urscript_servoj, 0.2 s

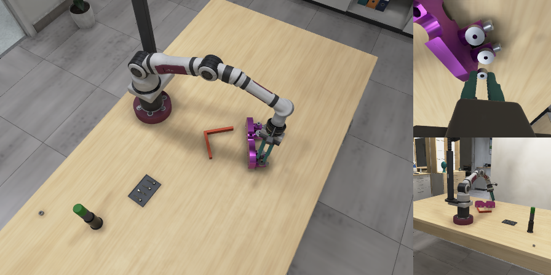R joints -8 65 48 -47 86 -99, 546 -13 84, -1 -36 -93, 100 0 -1, 16. Camera 629 -577 1158, -25 43 -87, 86 51 0
servoj([-0.1351, 1.1278, 0.8399, -0.8202, 1.4971, -1.7337])
rq_move(205)

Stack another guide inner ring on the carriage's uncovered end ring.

servoj([-0.1376, 1.1661, 0.8258, -0.8037, 1.4534, -1.7055])
rq_move(255)
